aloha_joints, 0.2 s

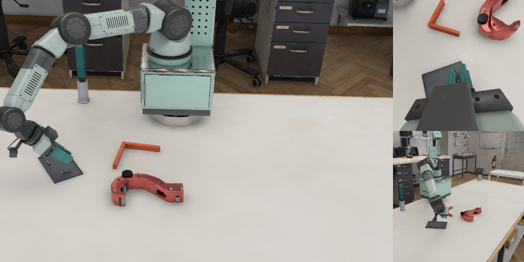R joints 58 79 28 57 -11 86 -149, 386 -343 77, -23 62 -75, 93 36 1, 13. Camera 1730 -39 1091, -83 6 -56, 4 100 5
[1.019, 1.375, 0.495, 0.989, -0.184, 1.504, -2.609, 0.14]

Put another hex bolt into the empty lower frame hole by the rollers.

[0.980, 1.506, 0.479, 0.764, -0.205, 1.654, -2.673, 0.14]
